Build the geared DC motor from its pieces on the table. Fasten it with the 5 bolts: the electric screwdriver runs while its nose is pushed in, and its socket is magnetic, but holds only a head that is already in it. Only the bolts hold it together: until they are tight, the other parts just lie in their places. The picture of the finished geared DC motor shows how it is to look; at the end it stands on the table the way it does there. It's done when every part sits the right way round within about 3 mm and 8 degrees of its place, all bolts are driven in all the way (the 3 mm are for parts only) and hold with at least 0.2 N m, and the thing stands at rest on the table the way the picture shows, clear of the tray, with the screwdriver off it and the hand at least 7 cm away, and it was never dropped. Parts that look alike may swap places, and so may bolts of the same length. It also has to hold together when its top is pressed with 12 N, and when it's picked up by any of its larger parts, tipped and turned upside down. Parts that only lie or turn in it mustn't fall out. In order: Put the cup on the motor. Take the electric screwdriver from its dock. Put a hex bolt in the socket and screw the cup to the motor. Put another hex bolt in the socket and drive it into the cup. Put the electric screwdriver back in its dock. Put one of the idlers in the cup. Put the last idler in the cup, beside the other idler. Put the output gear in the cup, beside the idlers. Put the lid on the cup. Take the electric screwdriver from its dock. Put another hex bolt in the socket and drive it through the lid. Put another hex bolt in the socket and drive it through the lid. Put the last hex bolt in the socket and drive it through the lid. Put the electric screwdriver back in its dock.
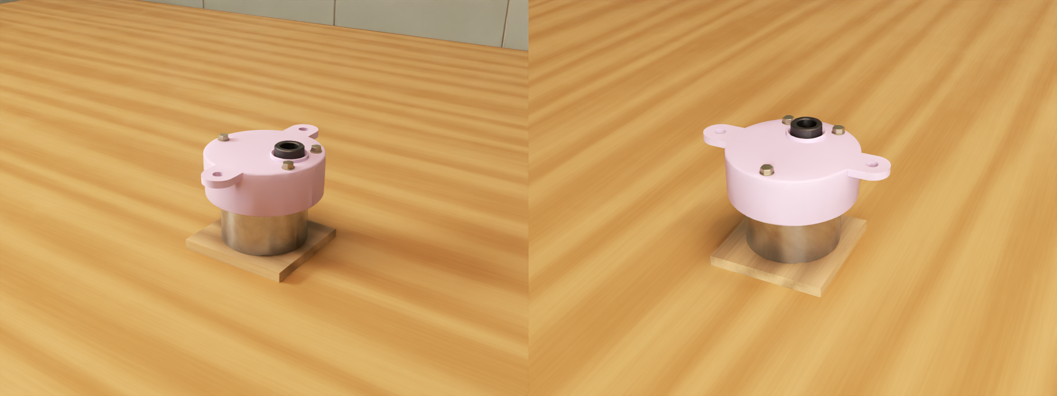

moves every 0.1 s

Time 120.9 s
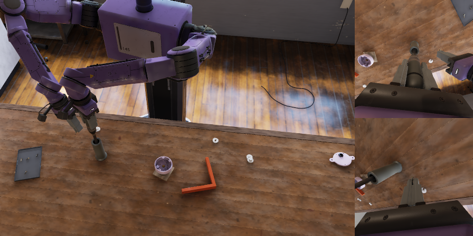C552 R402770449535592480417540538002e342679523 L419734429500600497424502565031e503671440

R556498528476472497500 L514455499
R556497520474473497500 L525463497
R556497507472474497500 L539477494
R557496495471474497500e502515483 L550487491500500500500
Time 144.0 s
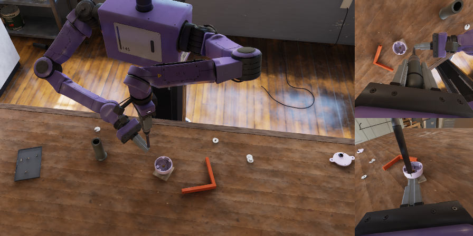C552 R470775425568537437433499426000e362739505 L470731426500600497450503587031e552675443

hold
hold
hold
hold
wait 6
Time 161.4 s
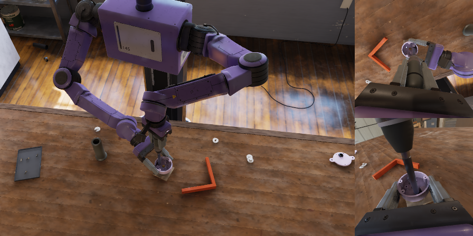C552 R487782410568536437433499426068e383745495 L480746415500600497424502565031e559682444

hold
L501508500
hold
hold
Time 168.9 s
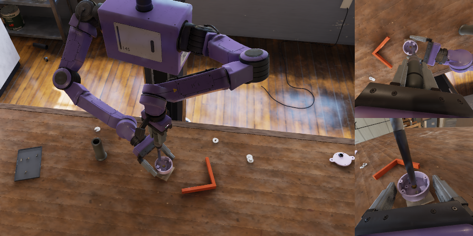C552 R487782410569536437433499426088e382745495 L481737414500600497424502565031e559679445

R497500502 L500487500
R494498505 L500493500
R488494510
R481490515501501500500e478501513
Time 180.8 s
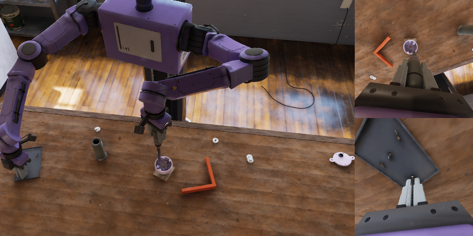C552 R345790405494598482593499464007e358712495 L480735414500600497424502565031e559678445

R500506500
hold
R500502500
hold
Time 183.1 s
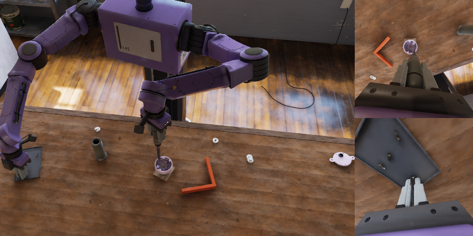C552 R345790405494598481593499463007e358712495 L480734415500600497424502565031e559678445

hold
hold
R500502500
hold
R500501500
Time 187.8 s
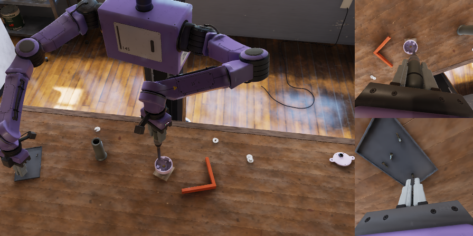C552 R346787406494598481593499463007e356709496 L481735414500600497424502565031e559678445

R500510501e502508500
R500511500
R500509500
R500507500
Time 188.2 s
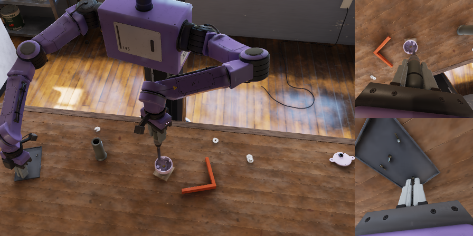C552 R345790406494598482593499463007e357712496 L481735414500600497424502565031e559678445

hold
R500503500
hold
R500502500500500500493
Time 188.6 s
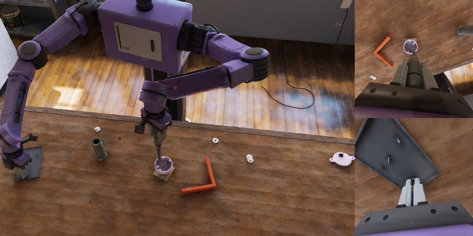C552 R345790406494598481593499463007e357712496 L481734414500600497424502565031e559678445

hold
hold
hold
hold
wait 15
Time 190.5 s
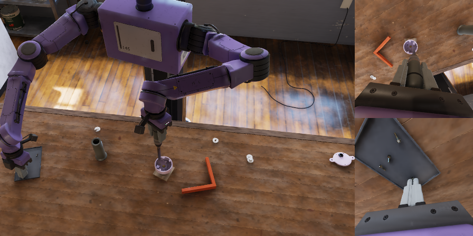C552 R345790406494598482593499463002e357712496 L481734414500600497424502565031e559678445

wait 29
R500501500
R500498500
R500494501500499500500
R503486503499495500500
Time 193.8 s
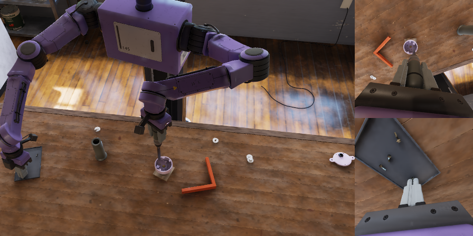C552 R345790406494598481593499464002e357712496 L481735414500600497424502565031e559678445

R506478505498490499500
R512471509497481497500
R517468512495474496500e476489526
R523467515493468496500
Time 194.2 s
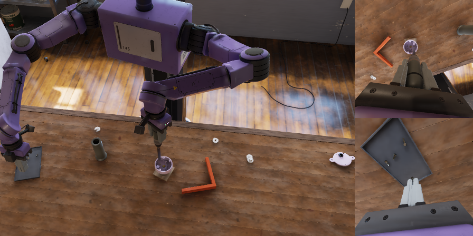C552 R350781408500597477599496484002e351708501 L481735414500600497424502565031e559678445

R526468517491464496500
R529472519489462497500e477498535
R531478521488462497500
R534485523486462498500
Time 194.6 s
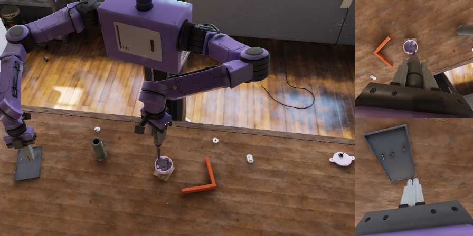C552 R359772414514594468597494525002e344706513 L481734414500600497424502565031e559678445

R535490525485462499500
R537495527484463500500e485509536
R538497528483463501500
R539498528481464502500
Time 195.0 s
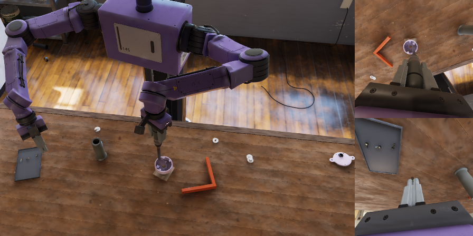C552 R371770422528588461578503562002e338708524 L481735414500600497424502565031e559679445

R538496527480465503500
R538497527478466503500
R538498527477466504500
R538498527476467505500
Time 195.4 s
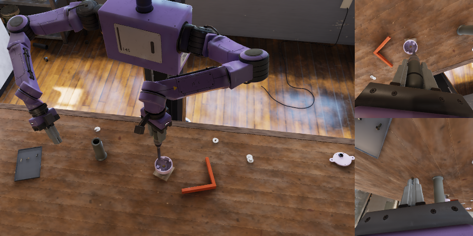C552 R384769431541579454549524584002e336710535 L481734414500600497424502565031e559679446

R537497527475469505500
R537497527474470506500
R537497528473471507500
R537497528472472509500
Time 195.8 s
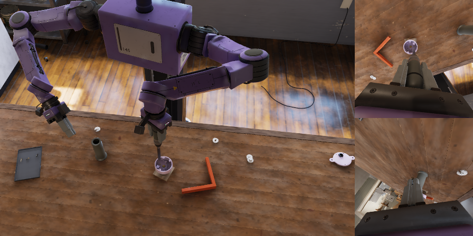C552 R396768440552568448517551584002e335712544 L481735414500600497424502565031e559679446

R537497528472473510500
R537497529472474512500
R538498529473474514500
R538499526473475517500
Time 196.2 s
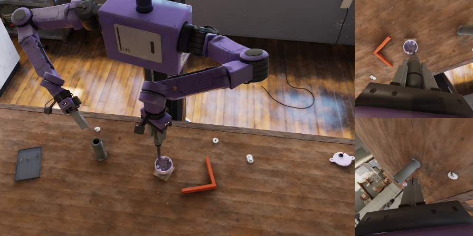C552 R408767449559559445486575565002e335712551 L481735414500600497424502565031e559679446

R539499522473476518500e502507505
R539499513473477518500
R540499504473477518500
R540499493472478519500
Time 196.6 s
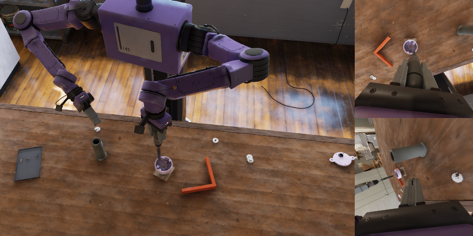C552 R421767453562555444456583533002e336715550 L481735414500600497424502565031e559678445

R541498485472478519500
R541499481471479519500e509527464
R542499479471480519500
R542499479471481519500
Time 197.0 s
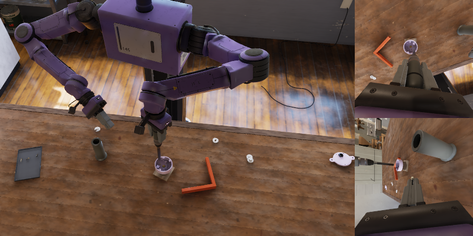C552 R435767447564550442435576493002e338723539 L481735414500600497424502565031e559679445

R542497478471481520500
R541498478471481520500
R540500478470482520500e521520463
R540504479470483520500
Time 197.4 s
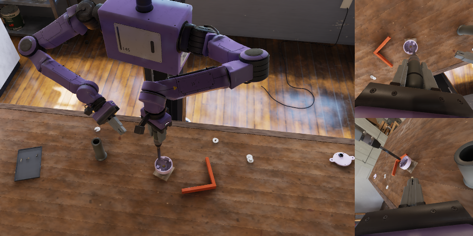C552 R448767440566545440426551457002e343729526 L481735414500600497424502565031e559679445

R539507479470483520500
R538511479470484520500e527521470 L498498503
R537514479472485519500e529523474 L495497507
R534516479476488517500 L490495515
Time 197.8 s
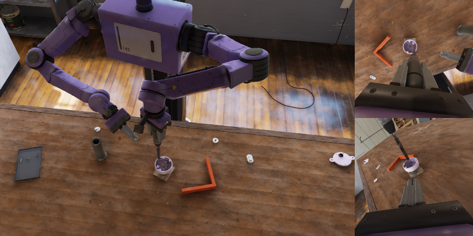C552 R460771433568540438428516432002e352736516 L480734415500600497424502565031e559678445

R531514479481491513500e529522480 L485493522
R527510481487494508500e527519483 L482491527
R522507483493497505500 L481491528
R516504486497499502500 L483492524
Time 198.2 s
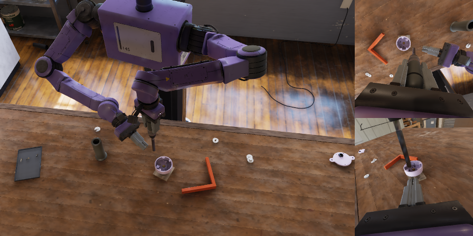C552 R469774427568538437433499426002e360742510 L474732423500600497424502565031e556675445

R511502490 L487494518
R506501494 L493496511
hold
hold
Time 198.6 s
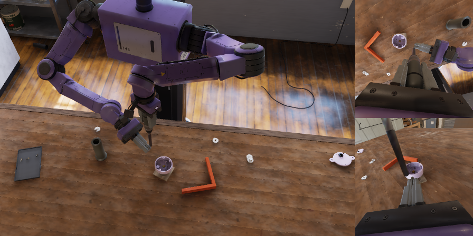C552 R471775425568538437433499426002e364743507 L472731427500600497424502565031e554673445

hold
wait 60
L499499500500497500500
L499499500500491500500
L498500499500483500500
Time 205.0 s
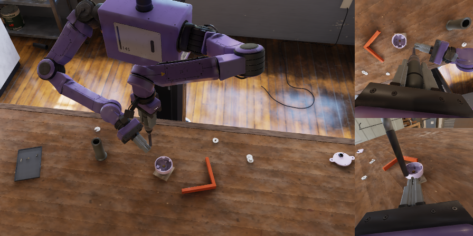C552 R471775425568538437433499426002e364743507 L472731427500600497422502563031e554673445

L497501499500475500500
L497502498500469500500
L497502498500466500500
L497502498500465500500
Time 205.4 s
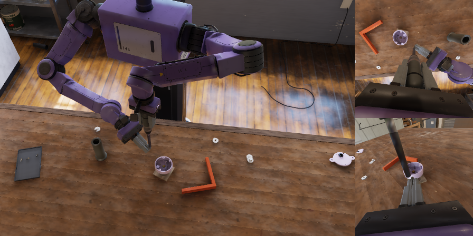C552 R471775425568538437433499426002e364743507 L471732426501600498407502536031e553670446

L496501498500464500500e495492502
L497501498500466500500
L496501498499468500500
L497502498499475500500
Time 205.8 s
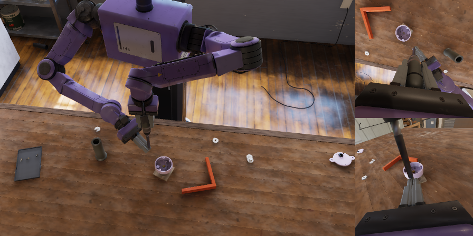C552 R471775425568538437433499426002e364743507 L470733425502600498400502498031e551667446

L498502499500484500500
L499501500500492500500
L500501500
hold
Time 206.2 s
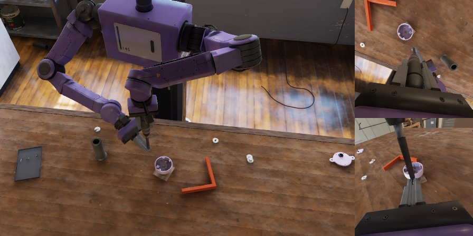C552 R471775425568538437432499426002e363743507 L469733425502600498401502484031e550666447

hold
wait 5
L500500501500501500500
L500500500500508500500
L500500500500516500500
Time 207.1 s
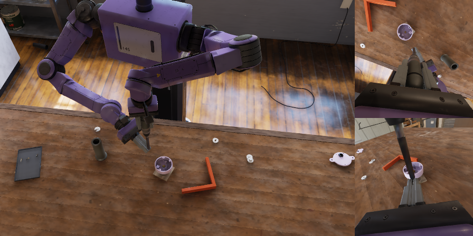C552 R471775425568538437433499426002e364743507 L470733425502600498401502488031e550666447

L501500500500522500500
L502500501500524500500
L502500502500525500500
L501500503500525500500
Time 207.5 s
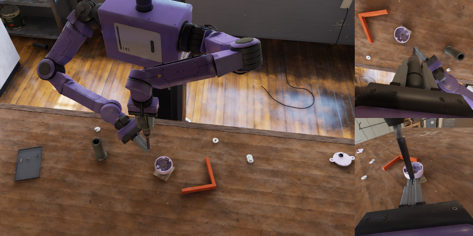C552 R471775425568538437433499426002e364743507 L470733425501600497401502514031e551668446

L499500502500525500500
L498500501500525500500e500510494
L498500500501525500500
R500499500 L499500498501525500500
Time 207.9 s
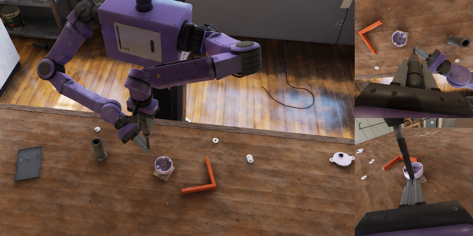C552 R471775425568538437432499426002e363743507 L469733425501600497409503541031e551670444

L501500498501524501500
L502500499500524501500
L502499501500524501500
L501499502500525500500
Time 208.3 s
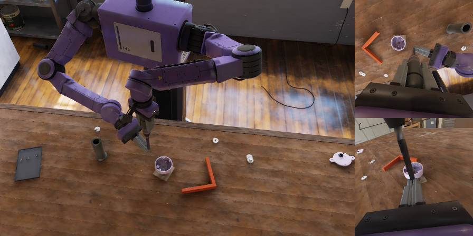C552 R471774425568538437432499426002e364743507 L470734425500600497424501565031e552673444

L500499502500525500500
L499499501500525500500
L499499501500525500500
L499499500501525500500e500510496
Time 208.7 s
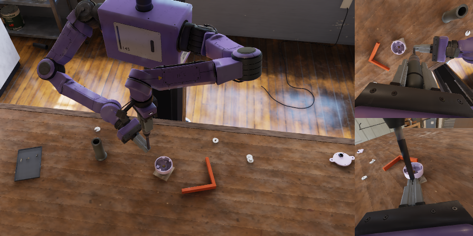C552 R471774425568538437433499426001e364743507 L470734426499600497445502583031e552675443

L500499500501524500500
L500499499501524501500
L501500500501524501500
L501500500501525501500
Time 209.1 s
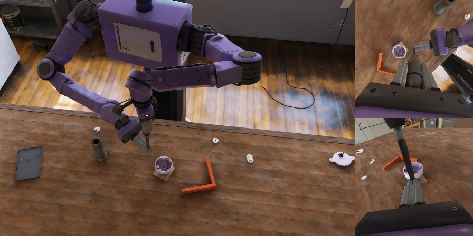C552 R471774425568538437432499426001e363743507 L470734425498600498469501595031e553678442

L501499501500525500500
L500499500500525500500
L499500500500525500500
L499500500500523500500
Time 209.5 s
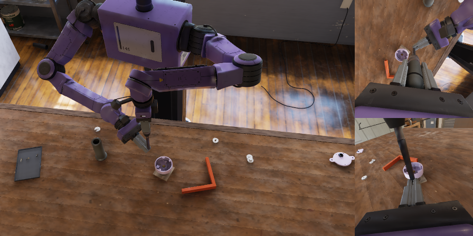C552 R471774425568538437432499426002e364743507 L470734425497600499497501600031e553680441

L500500500500516500500
hold
hold
hold
hold
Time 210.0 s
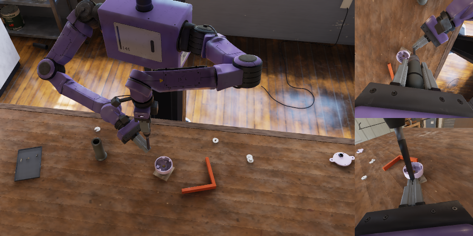C552 R471775425568538437433499426001e364743507 L470734425497600499508501600031e553681441

hold
hold
hold
hold
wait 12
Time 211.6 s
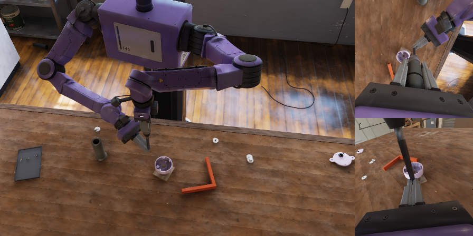C552 R471774425568538437433499426001e364743507 L470734425497600499508501600031e553681441

hold
hold
hold
hold
hold
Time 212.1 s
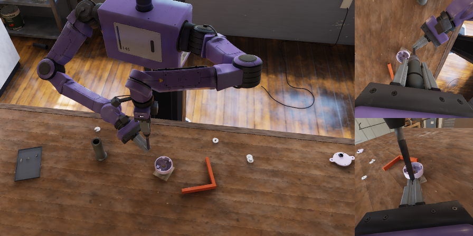C552 R471774425568538437433499426001e364743507 L470734425497600499508501600031e553681441

hold
hold
hold
hold
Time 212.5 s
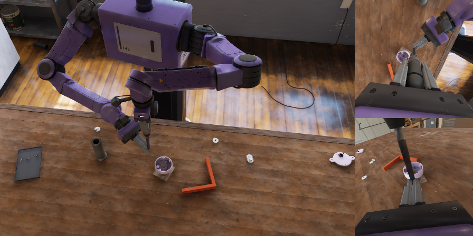C552 R471774425568538437433499426001e364743507 L470734425497600499508501600031e553681441

hold
hold
hold
hold
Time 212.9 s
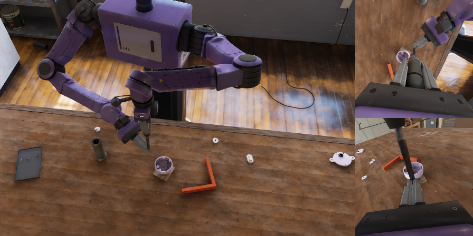C552 R471774425568538437433499426001e364743507 L470734425497600499508501600031e553681441

R500500500500500500514
R500500500500500500513
hold
hold
hold
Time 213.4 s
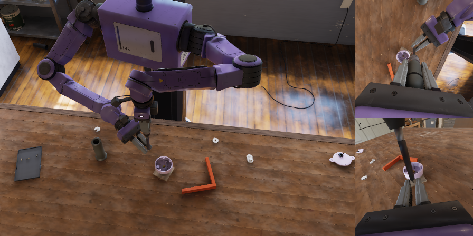C552 R471775425568538437433499426014e364743507 L470734425497600499508501600031e553681441

hold
L500498501500499500500
L500495501500496500500
R501500500500500500540 L502493499500490500500
R503501498500500500540 L504491497500483500500
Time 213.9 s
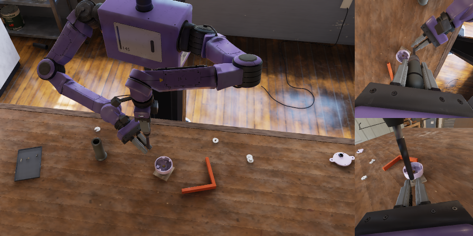C552 R471775425568538437433499426019e364743507 L470733426497600499504501600031e553680441

R507503495499500500540 L509493493500477500500
R512505490499500500538 L515495489500471500500e510498506
R516507486 L521500484500467500500
R520508483499500499500 L525504480500465500500
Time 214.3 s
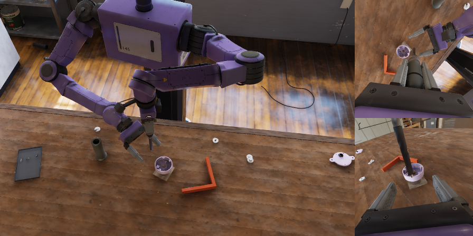C552 R474776422568537437433498426088e367744505 L474732422498600498475501597031e556679443

R521509482 L528508478500465500500
R521509482 L529509478500465500500
R520508483 L528510479500468499500
R518508484 L525510481500472499500
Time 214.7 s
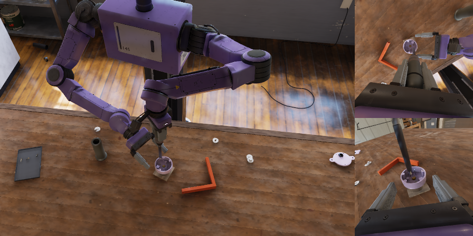C552 R481779416569536437433499426088e375746500 L483735415499600498440501580031e562680446

R517507485e521505490 L519512486500478499500
R514507487 L512512491499485500500
R512505490 L506511495
R508503493 L502508498500497500500
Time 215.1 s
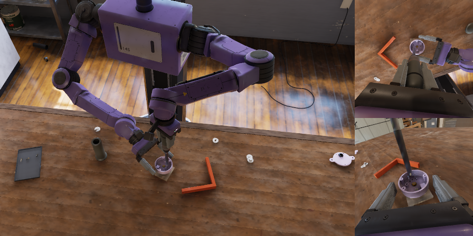C552 R486781411569536437433499426088e381747497 L488739411499600497425502566031e564682448

R505502495 L501505500
L500503501
hold
hold
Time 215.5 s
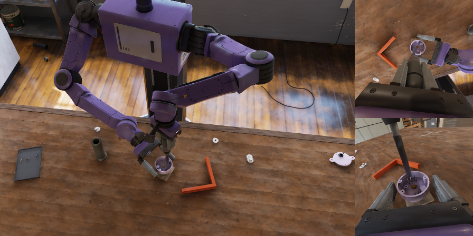C552 R487782410568536437433499426088e383747496 L488741411500600497424501565031e564683447

hold
hold
hold
hold
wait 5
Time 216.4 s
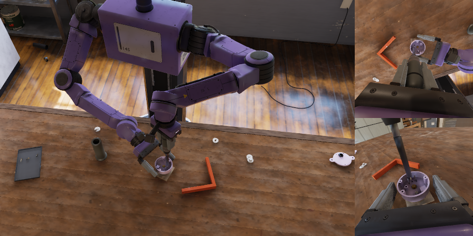C552 R487782410568536437433499426088e383747496 L488741411500600497424501565031e564683447

R500500501500500500493
hold
R499500501500500500493
R499499501
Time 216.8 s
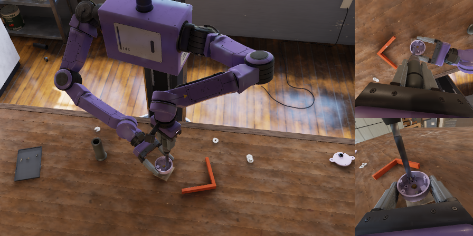C552 R487782410568536437433499426074e383747496 L488741411500600497424501565031e564683447

R499499501500500500493
hold
R500499501500500500493
hold
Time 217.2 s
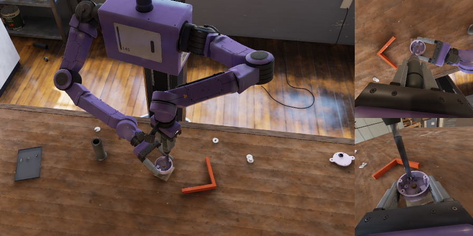C552 R487782410568536437433499426068e383747496 L488741411500600498424501565031e564683447

R500499501500500500493
hold
hold
hold
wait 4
